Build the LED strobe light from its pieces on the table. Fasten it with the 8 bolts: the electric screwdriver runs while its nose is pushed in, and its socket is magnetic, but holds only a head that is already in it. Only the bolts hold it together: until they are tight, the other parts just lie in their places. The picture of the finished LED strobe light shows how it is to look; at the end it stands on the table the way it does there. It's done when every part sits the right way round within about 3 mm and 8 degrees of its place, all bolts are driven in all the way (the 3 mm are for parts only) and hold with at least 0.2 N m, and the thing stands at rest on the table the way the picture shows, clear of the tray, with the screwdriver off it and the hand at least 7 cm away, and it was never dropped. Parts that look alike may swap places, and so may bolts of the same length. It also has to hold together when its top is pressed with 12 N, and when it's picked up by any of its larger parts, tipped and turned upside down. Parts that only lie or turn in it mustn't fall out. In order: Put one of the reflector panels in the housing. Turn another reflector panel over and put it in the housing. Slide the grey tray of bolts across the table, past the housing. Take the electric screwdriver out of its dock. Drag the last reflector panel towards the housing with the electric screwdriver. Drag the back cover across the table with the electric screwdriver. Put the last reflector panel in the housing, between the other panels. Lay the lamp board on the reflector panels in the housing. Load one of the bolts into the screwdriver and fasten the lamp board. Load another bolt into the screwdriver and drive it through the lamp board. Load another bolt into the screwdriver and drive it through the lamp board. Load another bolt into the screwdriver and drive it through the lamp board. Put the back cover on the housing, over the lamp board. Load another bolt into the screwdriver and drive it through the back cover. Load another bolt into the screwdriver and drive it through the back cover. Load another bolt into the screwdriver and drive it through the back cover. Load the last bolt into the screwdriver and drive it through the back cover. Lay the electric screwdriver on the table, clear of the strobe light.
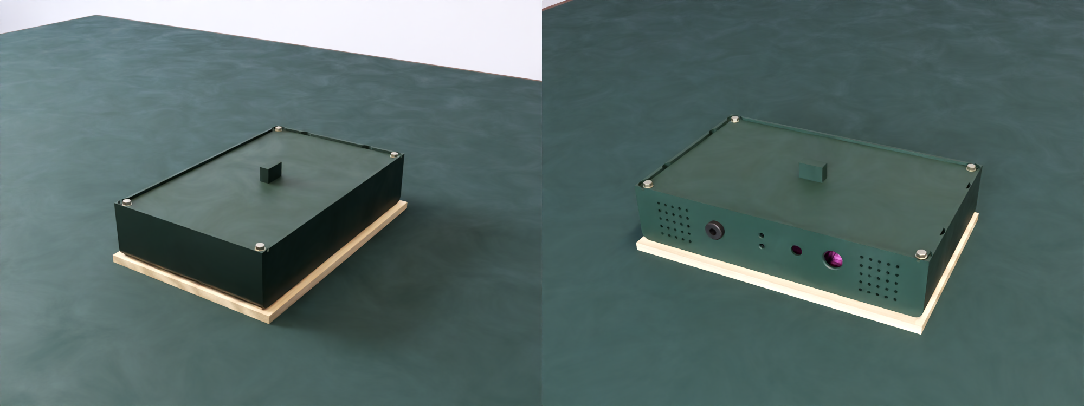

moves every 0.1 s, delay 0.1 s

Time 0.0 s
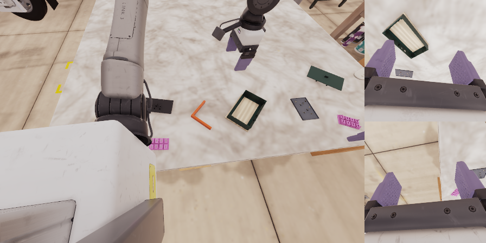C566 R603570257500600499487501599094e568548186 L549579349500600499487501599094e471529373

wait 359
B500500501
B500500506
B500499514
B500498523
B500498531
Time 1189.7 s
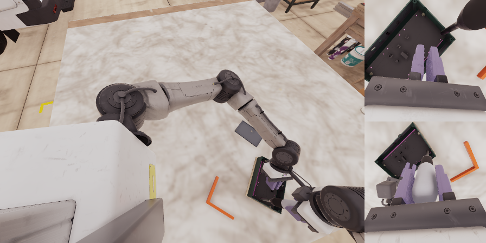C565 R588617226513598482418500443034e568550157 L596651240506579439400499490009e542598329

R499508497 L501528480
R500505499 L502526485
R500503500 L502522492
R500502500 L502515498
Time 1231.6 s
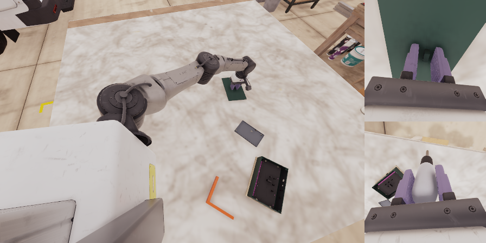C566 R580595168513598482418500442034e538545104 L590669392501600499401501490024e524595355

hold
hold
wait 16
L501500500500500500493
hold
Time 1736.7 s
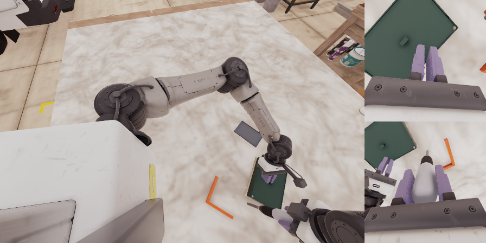C566 R576612218500600490433493426034e565548145 L594651250506579439401499490008e542585335

R470515460508472518500 L492488543502513496509
R471514460508472518500 L490490532504522493500e488493517
R471515460508473518500 L489491524505527491514
R470516459507473518500e480518466 L488492519505530491500
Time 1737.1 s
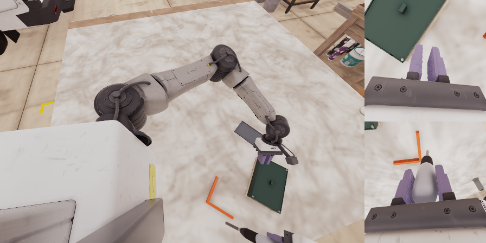C565 R564618202477597498471491405034e558558125 L591646268500580441401506508017e535582347

R472519463506475516500 L487495517506530491507
R479524471505481513500 L488495516506530490500
R487529481504488509500 L490494516506530490506
R495531491502494504500 L491493517506530491500
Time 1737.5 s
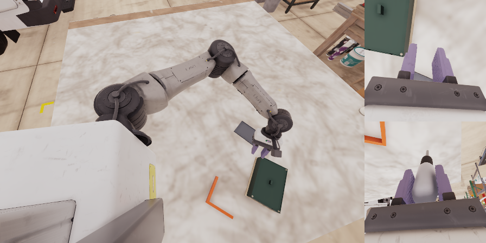C566 R552628187456590496507498400034e551567113 L586644276488586450416518551029e533580350

R499528498e503512504 L491494517506530491506
R501520500 L491494517505531490500e498490504
R504514500500500499500 L490493516505530491506
R511515501500500496500 L491492516506530490500
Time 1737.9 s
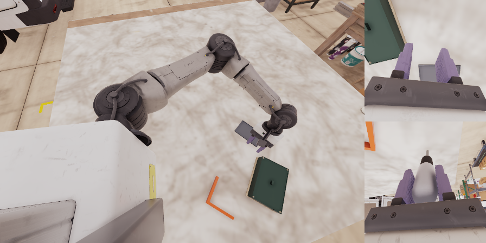C566 R551638184453588495512501401034e551571113 L582639283482592464450523583041e532576352

R516519502500500493500 L490495516506530490506
R518520503501501489500 L490493517506530490500
R518522503502501486500 L491493517506530491507
R518523503502500485500 L491493516505530491500e492489508
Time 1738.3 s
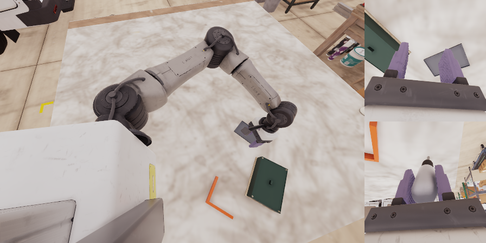C566 R556646185457590495512500401033e552575115 L578637290484597480495519598053e529572355

R518523502502500485500 L492493516505530491506
R517524502502500484500 L492493517506529490500
R515525502502500484500 L493494514505526491503
R513525502502500485500 L494496511504521493500
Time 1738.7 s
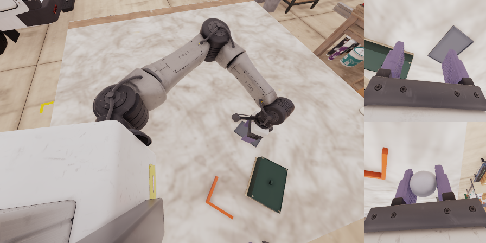C566 R564656186471596496513500401033e553579117 L574634297494600495545507589069e524568360

R513524501502501485500 L495498508503515496500
R512524501502501484500 L497498505502508498500
R511522500502500485500
R509521500501500486500
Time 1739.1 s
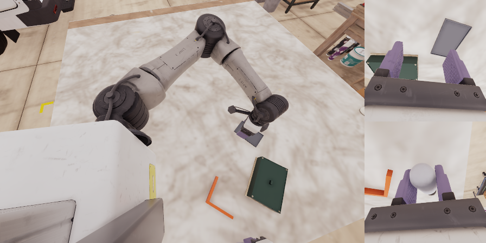C566 R568665187485599499512500401033e553583118 L573633300500600499561501579069e522567361

R507519500501501488500 L500500500500500500500
R505516501501501490500
R504514501 L500500500
R503513501501500494500
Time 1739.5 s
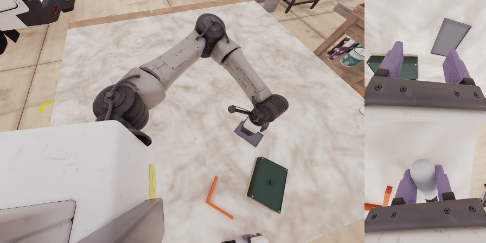C566 R570672187494600499512500401034e553586118 L573633300500600499561501579069e522567361

R503511501
R503510501
hold
hold
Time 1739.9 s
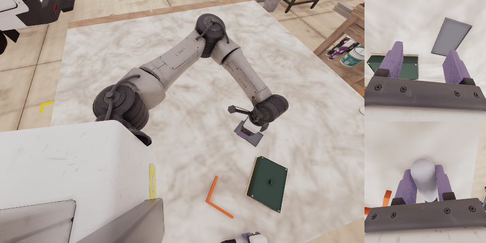C566 R571673187495600500513501401034e553587119 L573633300500600499561501579069e522567361

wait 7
R502510501500501495509
hold
R502510501501501496515
R502510501501501496503
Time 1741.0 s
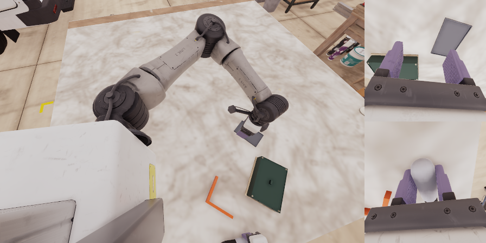C566 R571673187495600500513500401034e553587119 L573633300500600499561501579069e522567361

R502510501500501495507
hold
hold
hold
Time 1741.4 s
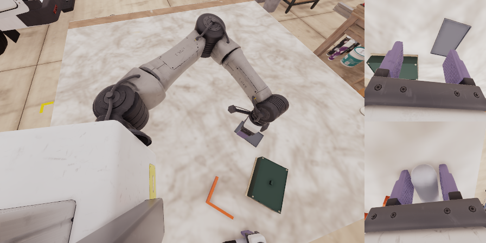C566 R572676187499600500512500401041e553589119 L573633300500600499561501579069e522567361

R500499500500500500508
hold
hold
R501496500
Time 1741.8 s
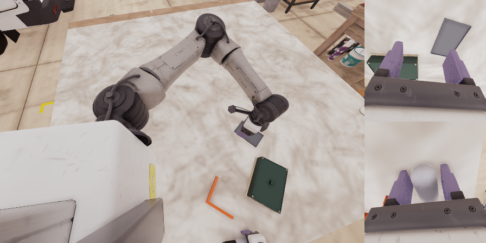C566 R572676187499600500512500401050e553589119 L573633300500600499561501579069e522567361

R501491500
R500486499
R500481499
R501472499
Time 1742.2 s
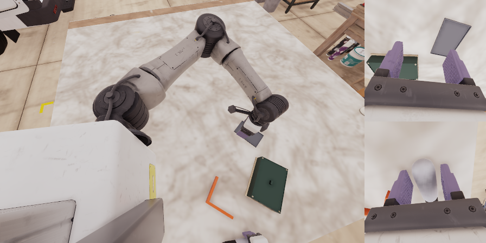C566 R572671187499600500512500401050e552587118 L573633300500600499561501579069e522567361

R501464500e499479493
R500459500
R500458499
R500465500
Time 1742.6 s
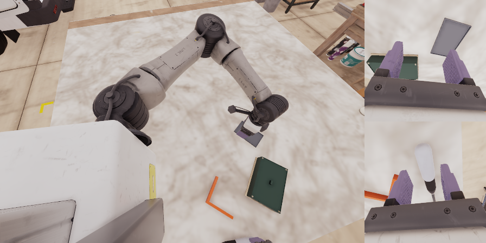C566 R572653186500600500512500401050e551577114 L573633300500600499561501579069e522567361

R500475500
R500486501
R500494501
R500498500
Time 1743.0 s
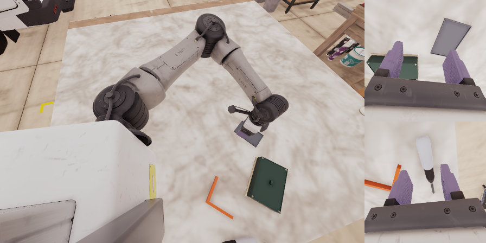C566 R572646186499600500512500401050e550573113 L573633300500600499561501579069e522567361

hold
hold
hold
hold
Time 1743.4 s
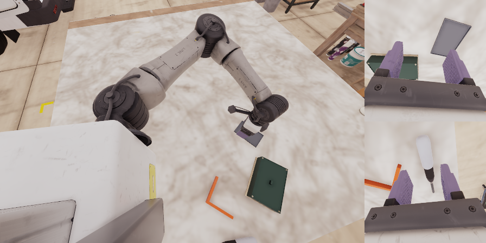C566 R572646186499600500512500401050e550573113 L573633300500600499561501579069e522567361

hold
hold
hold
hold
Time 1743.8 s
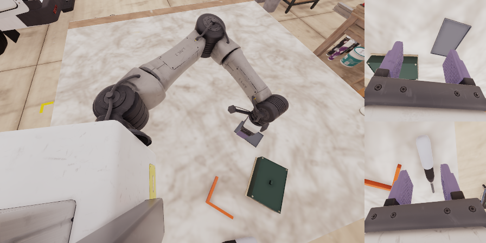C566 R572646186499600500512500401050e550573113 L573633300500600499561501579069e522567361

done
